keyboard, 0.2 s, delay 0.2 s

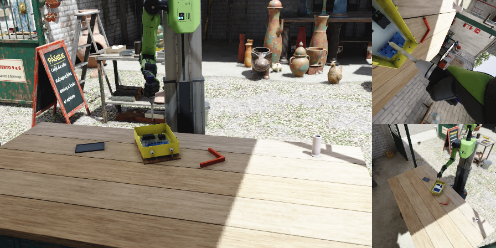R -222 531 1787, -53 15 -84, 85 19 -50, 0, tips 36 65 102, 20 35 72, 6 34 72, -9 30 67. Base. Camera 1590, -1 37 93, 100 3 0

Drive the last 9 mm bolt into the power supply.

> f22
